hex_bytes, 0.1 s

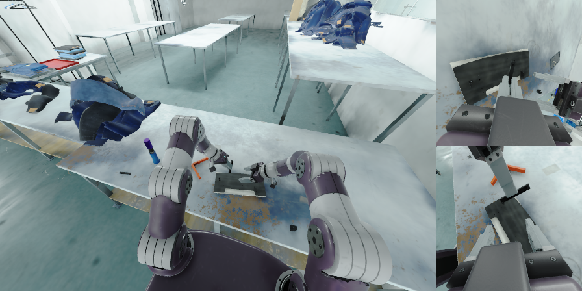R 146 690 451, -62 72 32, 45 -1 89, 70. L 65 692 510, 62 78 1, 74 -58 -34, 6. Base. Camera 835, 0 71 70, 100 0 0

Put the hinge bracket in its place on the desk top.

6EC7CC78582F73E9474AC7D983F87388E7F166BFFF800800800
